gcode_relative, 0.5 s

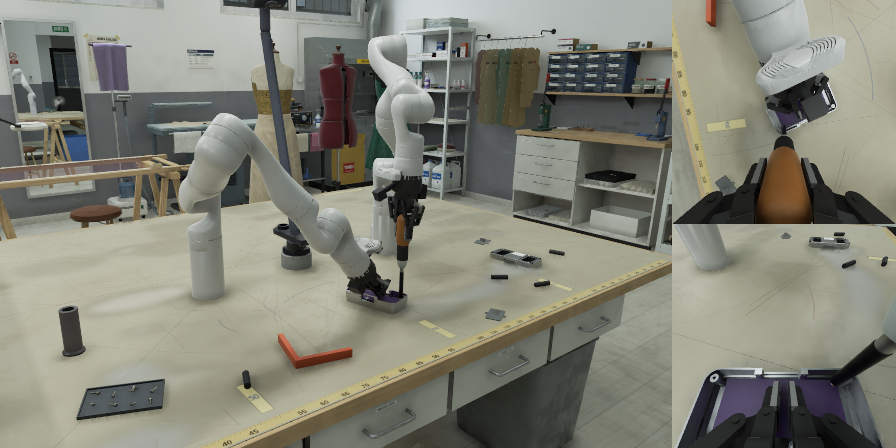R 388 20 38, -21 68 -70, 95 30 0, 8. L 437 62 213, -1 -4 -100, -99 14 0, 36. Camera 1424 -866 599, -78 56 -27, 58 81 0

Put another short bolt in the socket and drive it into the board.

T1 G91 G1 X-0.4 Y-0.2 Z5.3 A0.0 B0.0 C0.0 S9.0
T2 G91 G1 X-0.2 Y0.3 Z59.3 A0.0 B0.0 C0.0 S20.1
